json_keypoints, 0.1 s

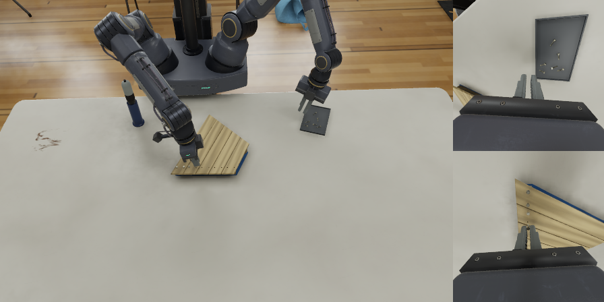R 559 40 67, -1 15 -99, -100 -9 0, 6. L 331 432 76, 2 -24 -97, 45 87 -21, 9. Base. Camera 1290 173 1011, -63 -2 -77, 1 100 -4
{"right": {"points": [560.8, 21.8, 186.1, 572.3, 41.2, 67.5, 546.4, 38.9, 67.4]}, "left": {"points": [329.1, 461.3, 192.7, 337.7, 445.1, 73.2, 324.4, 419.8, 79.3]}, "base": [0.0, 0.0, 0.000]}

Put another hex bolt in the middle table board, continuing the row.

{"right": {"points": [560.7, 21.7, 186.1, 569.3, 40.9, 67.5, 549.3, 39.1, 67.5]}, "left": {"points": [308.2, 477.0, 192.6, 317.5, 476.7, 72.0, 297.8, 454.6, 74.2]}, "base": [0.0, -0.1, 0.000]}
